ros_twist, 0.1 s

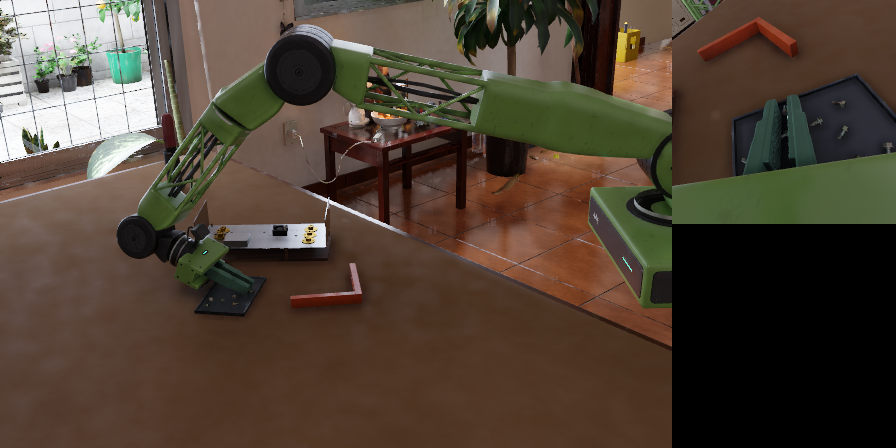R 847 19 11, -88 30 -38, 32 95 0, 10. Base. Camera 608 1386 725, 5 -92 -39, -100 -4 -4

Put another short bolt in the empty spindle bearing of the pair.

twist: {linear: {x: -0.009, y: 0.003, z: -0.010}, angular: {x: 0.00, y: 0.00, z: 0.00}}
gripper: {position: 0.010}
cmd_vel: {linear: {x: 0.000, y: 0.000}, angular: {z: 0.00}}
